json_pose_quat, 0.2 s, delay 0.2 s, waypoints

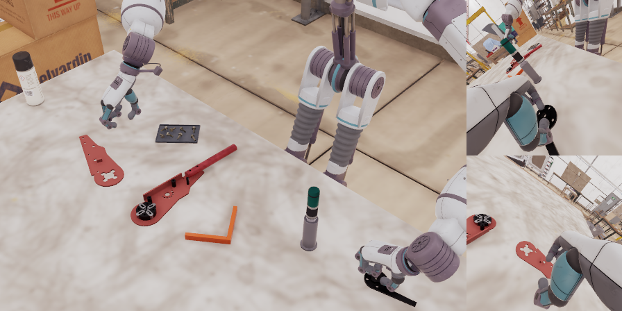R 619 -363 884, 0 0 -100, 100 -7 0, 26, tips 24 26 133, 25 91 135, 8 54 93. L 512 549 803, 0 -4 -100, 0 100 -4, 12, tips 24 -35 134, 26 -79 136, 9 -56 79. Base. Camera 1337 900 1970, -52 -54 -66, -70 71 -3
{"right": {"position": [0.619, -0.363, 0.884], "rotation": [0.001, -0.730, -0.683, 0.001], "gripper": 0.026, "thumb": [0.024, 0.026, 0.133], "index": [0.025, 0.091, 0.135], "middle": [0.008, 0.054, 0.093]}, "left": {"position": [0.512, 0.549, 0.803], "rotation": [0.002, -0.003, 1.000, -0.018], "gripper": 0.012, "thumb": [0.024, -0.035, 0.134], "index": [0.026, -0.079, 0.136], "middle": [0.009, -0.056, 0.079]}, "base": [0.000, 0.000, 0.000]}

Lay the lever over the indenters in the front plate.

{"right": {"rotation": [0.002, -0.730, -0.683, -0.002], "thumb": [0.024, 0.025, 0.133], "index": [0.025, 0.090, 0.136], "middle": [0.008, 0.055, 0.093]}, "left": {"position": [0.526, 0.502, 0.846], "rotation": [-0.057, -0.047, 0.997, 0.021], "gripper": 0.000, "thumb": [0.025, -0.047, 0.129], "index": [0.028, -0.066, 0.130]}}
